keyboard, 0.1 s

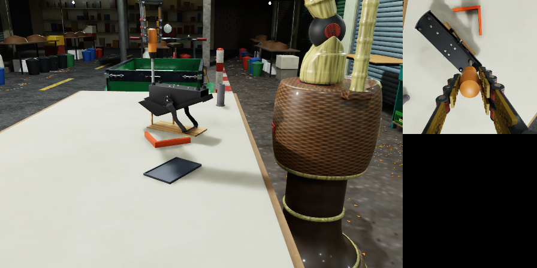R -183 47 1284, 0 100 0, -92 0 -38, 36. Base. Camera 400, 0 31 95, 100 -1 0

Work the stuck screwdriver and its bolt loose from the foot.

> x16
